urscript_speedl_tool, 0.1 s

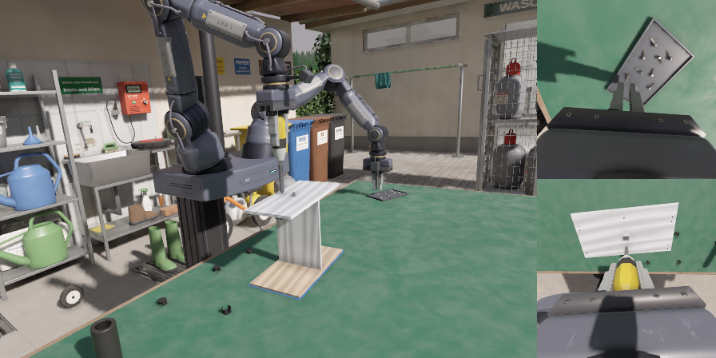R 19 103 859, 0 100 0, -53 0 -85, 33. L 431 397 1420, -2 100 -3, 82 0 -57, 10. Base. Camera 436, -2 23 97, 100 7 0

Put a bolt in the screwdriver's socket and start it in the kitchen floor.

speedl(in_tool([0.001, 0.002, 0.007, 0.00, 0.00, 0.00]), a=5) # right
rq_move(255) # right
speedl(in_tool([0.000, 0.000, 0.000, 0.00, 0.00, 0.00]), a=5) # left
rq_move(232) # left
set_base([0.000, 0.000, 0.00])
